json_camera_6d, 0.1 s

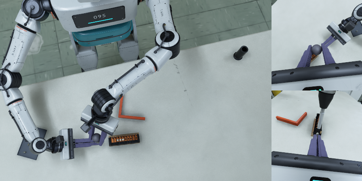R -181 239 1200, 84 4 54, 13 95 -27, 3. L -156 195 1033, -20 63 75, -90 -43 12, 35. Base. Camera 1278, 1 -28 -96
{"right": {"position": [-0.181, 0.239, 1.200], "rotation": [0.524, -0.298, -0.797, 0.127, 0.954, -0.273], "gripper": 0.003}, "left": {"position": [-0.156, 0.195, 1.033], "rotation": [-0.394, 0.648, -0.652, -0.897, -0.426, 0.120], "gripper": 0.035}, "base": [0.000, 0.000, 0.000]}

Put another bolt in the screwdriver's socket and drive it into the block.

{"right": {"position": [-0.169, 0.239, 1.201], "rotation": [0.513, -0.299, -0.805, 0.120, 0.953, -0.278], "gripper": 0.000}, "left": {"position": [-0.156, 0.194, 1.033], "rotation": [-0.394, 0.648, -0.652, -0.897, -0.425, 0.119], "gripper": 0.026}, "base": [0.000, 0.000, 0.000]}
